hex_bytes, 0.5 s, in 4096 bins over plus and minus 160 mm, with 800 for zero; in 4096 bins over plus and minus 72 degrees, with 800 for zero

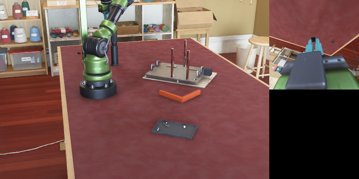R -156 400 2083, 5 96 27, -75 21 -63, 12. Camera 617, 0 37 93, 100 1 0

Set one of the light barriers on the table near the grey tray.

C2642C698A109566CDEEA
